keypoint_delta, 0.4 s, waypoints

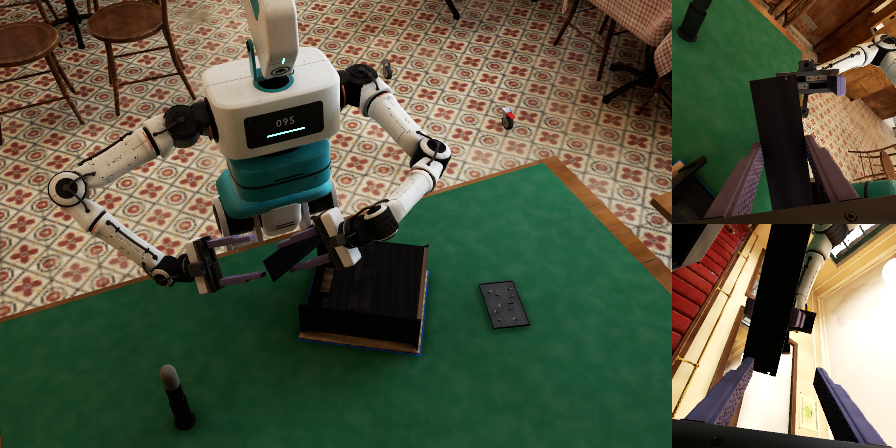R -205 1122 1009, 88 -42 -21, -25 -79 57, 77. L -128 1154 1040, -80 57 17, -42 -74 53, 52. Base. Camera 2160, -1 71 70, 100 2 0

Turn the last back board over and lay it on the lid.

R473491461501500500501501500 L482502528554591469590546495 B500500500
